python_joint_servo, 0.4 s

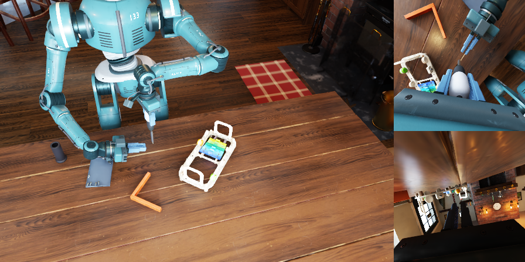R joints 20 22 -41 75 113 -60 85, 419 5 64, -2 98 -21, -100 -2 1, 8. L joints 80 24 -82 103 82 -96 6, 422 48 222, 0 0 -100, -95 -32 0, 34. Torso joints 436. Base. Camera 1309 -23 1074, -66 20 -72, 26 96 2
right.servo_j([0.355, 0.389, -0.713, 1.314, 1.964, -1.043, 1.479])
right.gripper.move(0.008)
left.servo_j([1.393, 0.417, -1.429, 1.791, 1.423, -1.671, 0.104])
left.gripper.move(0.034)
torso.move(0.436)
base.move(0.000, 0.000, 0.000)

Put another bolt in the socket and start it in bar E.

right.servo_j([0.596, 0.477, -0.902, 1.339, 1.741, -1.248, 1.633])
right.gripper.move(0.012)
left.servo_j([1.415, 0.584, -1.380, 1.815, 1.467, -1.700, -0.040])
left.gripper.move(0.000)
